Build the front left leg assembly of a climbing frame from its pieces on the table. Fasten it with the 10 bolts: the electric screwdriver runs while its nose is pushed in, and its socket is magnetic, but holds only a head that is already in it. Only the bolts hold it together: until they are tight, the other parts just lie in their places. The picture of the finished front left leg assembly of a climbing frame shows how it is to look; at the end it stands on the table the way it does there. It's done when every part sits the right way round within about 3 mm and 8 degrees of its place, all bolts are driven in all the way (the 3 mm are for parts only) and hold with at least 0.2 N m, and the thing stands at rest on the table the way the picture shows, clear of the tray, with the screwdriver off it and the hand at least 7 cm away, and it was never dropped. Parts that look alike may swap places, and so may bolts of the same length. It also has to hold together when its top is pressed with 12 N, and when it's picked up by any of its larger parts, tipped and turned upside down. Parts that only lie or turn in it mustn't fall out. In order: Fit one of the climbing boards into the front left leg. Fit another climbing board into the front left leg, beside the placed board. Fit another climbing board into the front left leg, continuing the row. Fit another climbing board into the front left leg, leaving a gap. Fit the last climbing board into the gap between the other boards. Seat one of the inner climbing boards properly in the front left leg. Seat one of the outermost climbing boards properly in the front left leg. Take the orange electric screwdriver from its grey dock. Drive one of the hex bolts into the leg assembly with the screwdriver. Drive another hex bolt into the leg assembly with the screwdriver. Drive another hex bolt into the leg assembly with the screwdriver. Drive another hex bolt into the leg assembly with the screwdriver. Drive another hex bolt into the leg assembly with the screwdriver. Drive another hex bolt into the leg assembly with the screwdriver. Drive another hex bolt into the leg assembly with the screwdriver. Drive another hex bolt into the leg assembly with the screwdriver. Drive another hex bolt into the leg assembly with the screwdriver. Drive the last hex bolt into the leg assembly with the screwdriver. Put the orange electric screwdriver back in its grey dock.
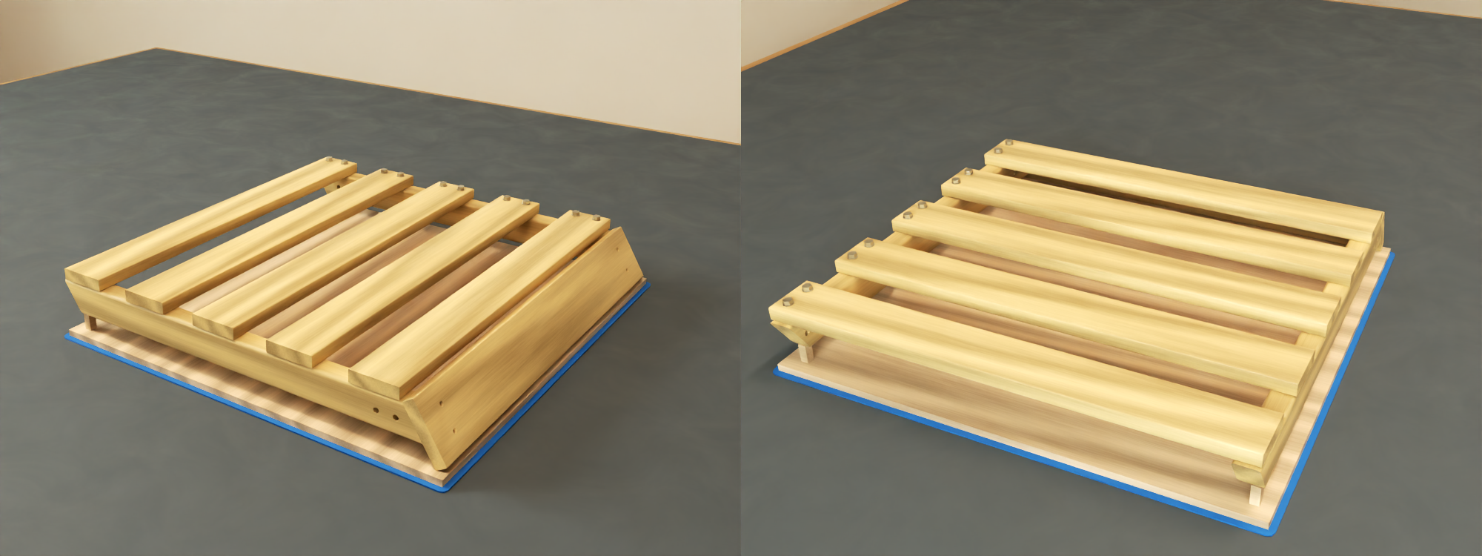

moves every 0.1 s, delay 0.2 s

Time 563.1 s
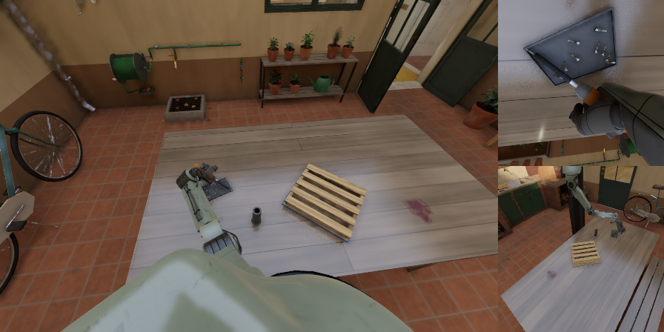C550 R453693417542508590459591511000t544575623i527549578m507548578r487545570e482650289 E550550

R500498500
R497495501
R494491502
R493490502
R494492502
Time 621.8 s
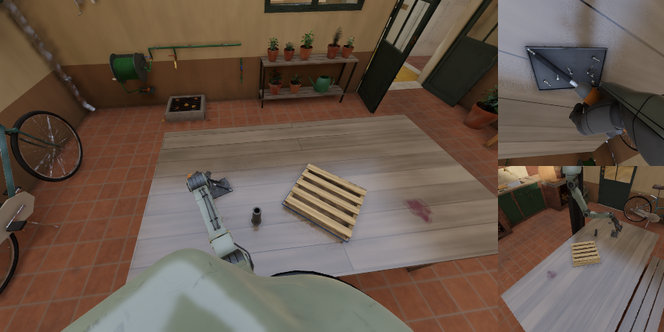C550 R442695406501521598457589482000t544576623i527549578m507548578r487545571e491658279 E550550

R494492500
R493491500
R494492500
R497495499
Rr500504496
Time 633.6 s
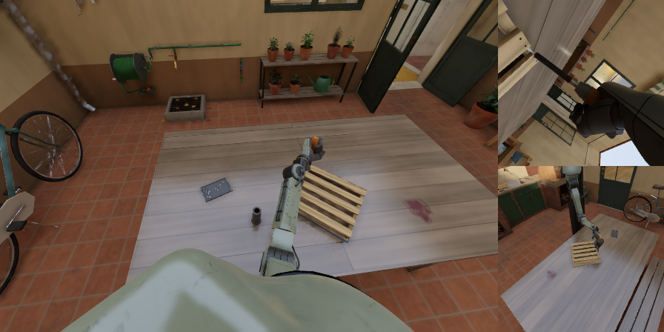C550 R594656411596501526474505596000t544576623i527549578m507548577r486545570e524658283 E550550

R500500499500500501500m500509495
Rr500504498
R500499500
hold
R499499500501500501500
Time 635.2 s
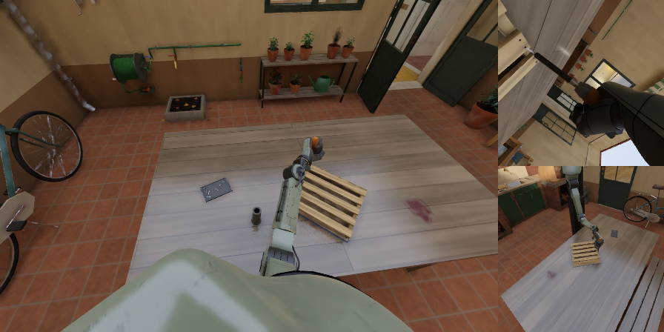C550 R594657411596502526474504596000t544576623i527549578m507548577r487545570e524658283 E550550

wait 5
R500500500
hold
R501500501
R501500501r499504497
R500501500m499509495
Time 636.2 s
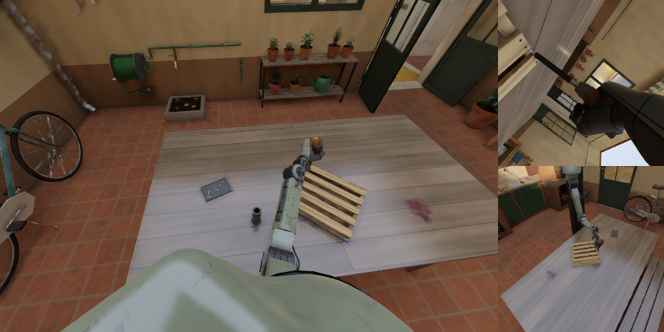C550 R594657411596502526474504596000t544576623i527549578m507548577r487545570e524658283 E550550

R500502500
R500502500
R500501500
hold
R500501500
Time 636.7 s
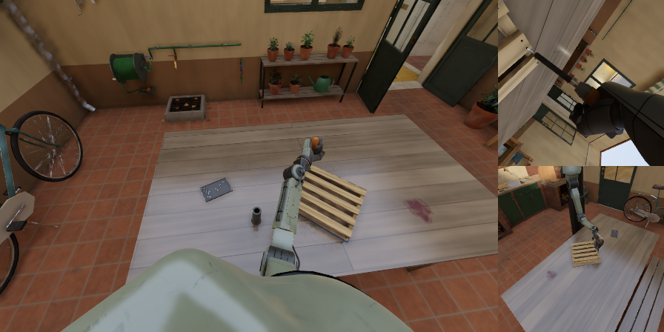C550 R594658411596502526474504596000t544576623i527549578m506548578r486545571e524658283 E550550

hold
Rm500508495
R499499499r500503497
hold
R500500499
R502500499
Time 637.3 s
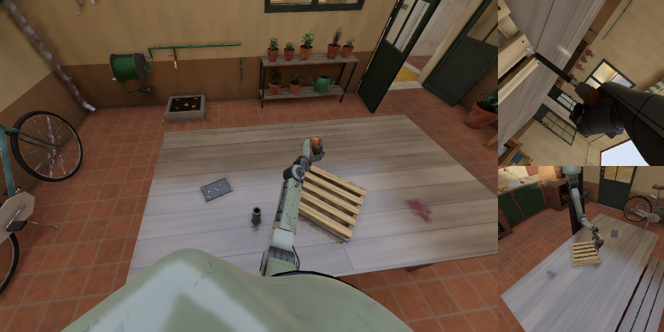C550 R594658411596502526474504596000t544576623i527549578m507548578r486545571e524658283 E550550

R502500500
R501500502m501508494
hold
R498499502
R497499501
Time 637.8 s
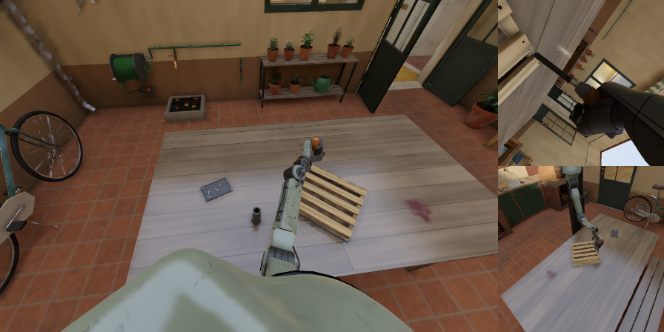C550 R595659412596502526474504596000t544576623i527549578m507548578r487545571e524657283 E550550

R498500499
R499500497
R501499496m499508495
R502499497
R503500500
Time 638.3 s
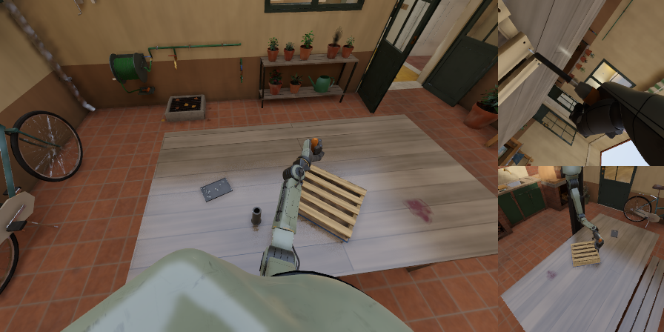C550 R594659411596502526474504596000t544576623i527549578m508548578r487545571e524658283 E550550

R503500502
R500500502
R497500501
hold
hold
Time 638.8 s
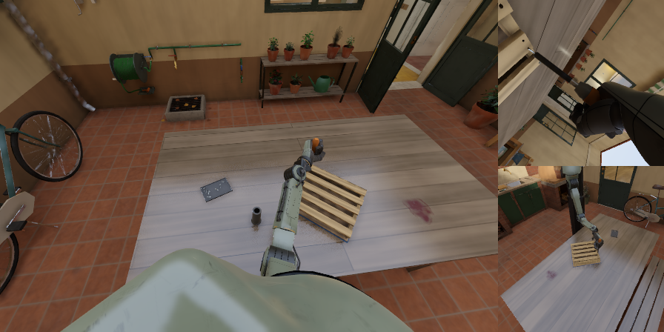C550 R595659411596502526474504596000t544576623i527549578m507548578r487545571e524658283 E550550

hold
Rr500503496
hold
Ri500507493
hold
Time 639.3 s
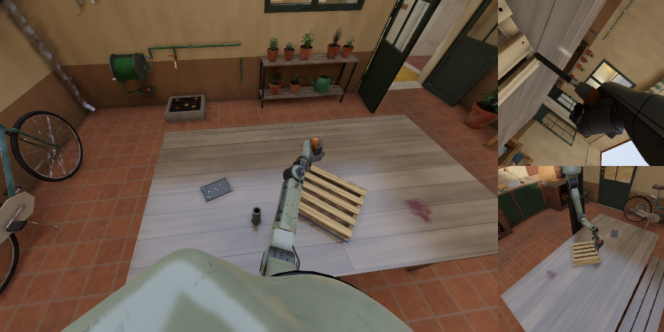C550 R594659411596502526473504596000t544576623i527549578m507548578r487545571e524658283 E550550

Rm500508494
hold
hold
hold
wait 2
Ri501507493
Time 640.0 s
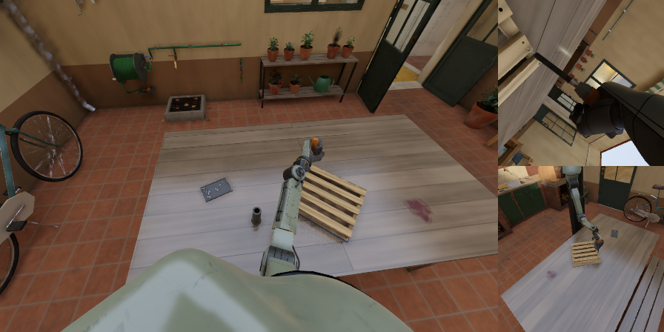C550 R594659411596502526473504596000t544576623i527549578m507548577r487545570e524658283 E550550

Rm501509495
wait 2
Rr500504497
hold
Rm500508495
R499500499
R498501498m499508494
R498501497
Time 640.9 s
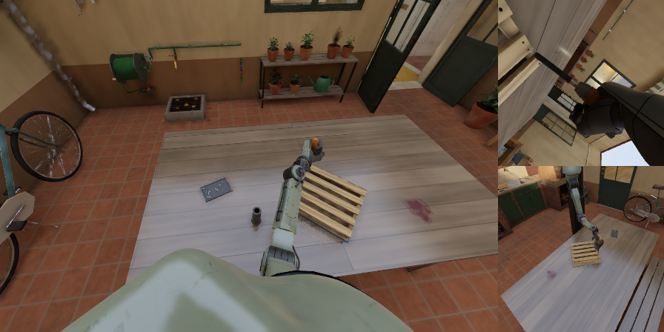C550 R594659411596502526473504596000t544576623i527549578m508548578r487545571e524658283 E550550

R499501498
R500502499
R500503500
R500502499
Ri501507492r499503496
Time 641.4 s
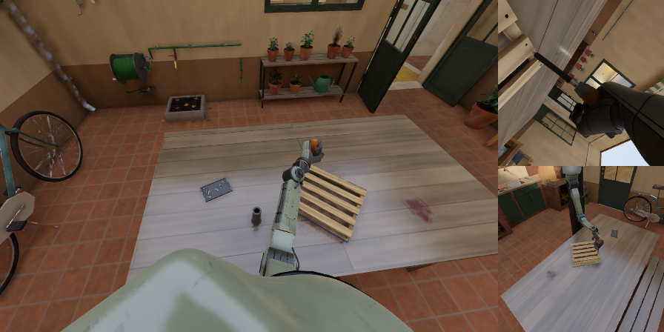C550 R594660411596502526474504596000t544576623i527549578m507548578r487545571e524658282 E550550

R500500499
hold
R501500500
hold
R500499500
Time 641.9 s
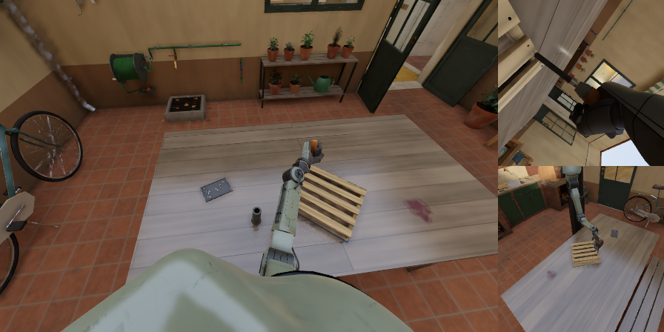C550 R594661410596502526474504596000t544576623i527549578m507548577r486545570e524658282 E550550

R498499500
R498499499m500509495
R500500499r500504497
R502500499
R502500500
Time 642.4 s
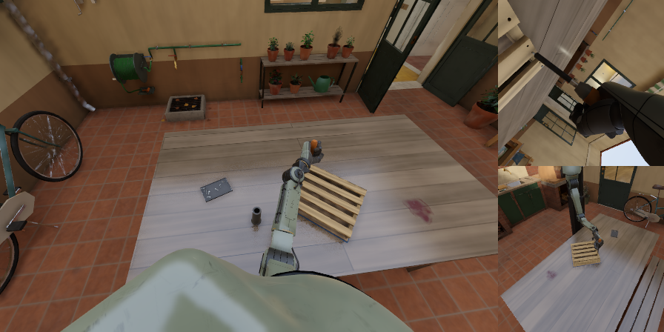C550 R594660410596502526474504596000t544576623i527549578m507548578r486545570e524658282 E550550

R501500501
R500501502
R499500500
R498500499
R500500498
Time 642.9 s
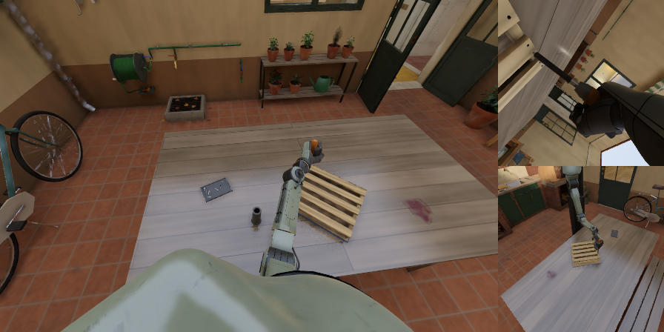C550 R594661411596503526474504596000t544576623i527549578m507548578r487545571e524658282 E550550

R502500498
R503500500
R502500502
R501501501
R499501500
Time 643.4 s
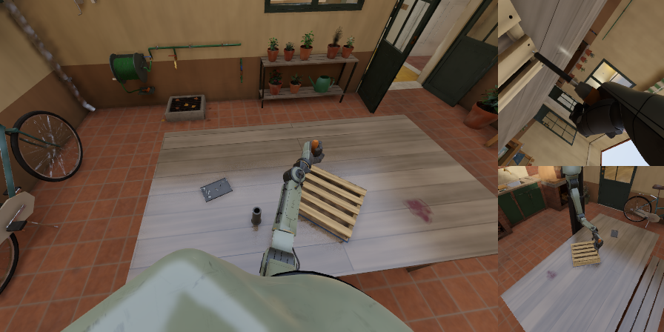C550 R595661411596503526474504596000t544576623i527549578m507548578r487545571e524658282 E550550

R499502499
R500503500m500508494
R501504500
R501505500
hold
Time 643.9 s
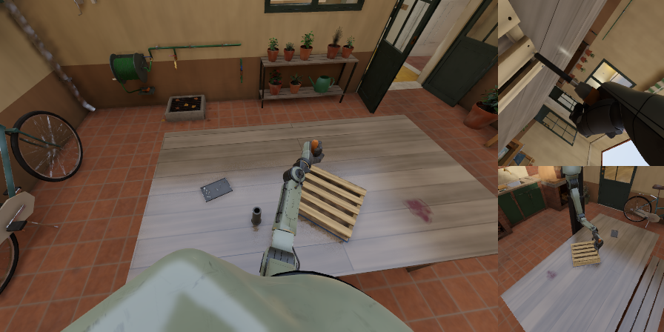C550 R594661411596503526474504596000t544576623i527549578m507548578r487545571e524658283 E550550

hold
Rr500503496
R501504499
Ri501507493
hold
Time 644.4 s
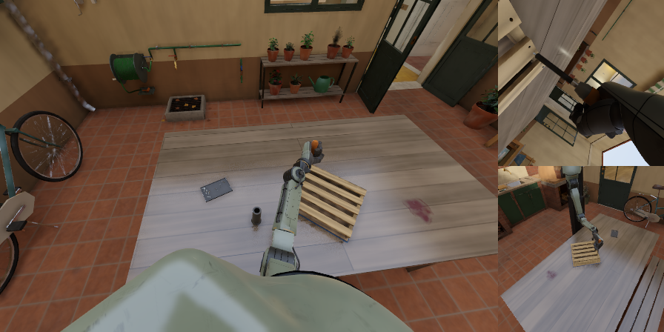C550 R595662411596504526473504596000t544576623i527549578m507548577r487545570e524658283 E550550

hold
hold
hold
hold
R500504499
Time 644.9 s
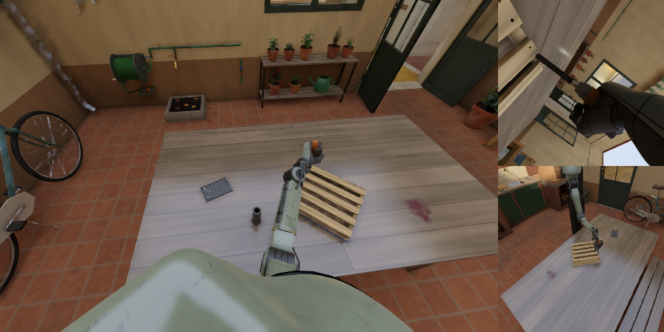C550 R595662411596504526473504596000t544576623i527549578m507548577r487545570e524658283 E550550

Rm500509495
hold
Rr499504497
hold
hold
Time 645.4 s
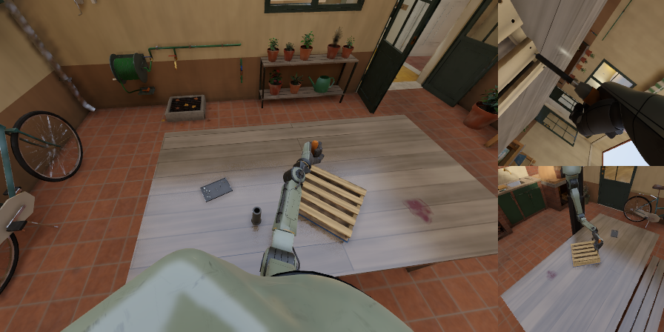C550 R595662411596504526473504596000t544576623i527549578m507548578r487545570e524658283 E550550

hold
R500504500
hold
Rr500503497
hold
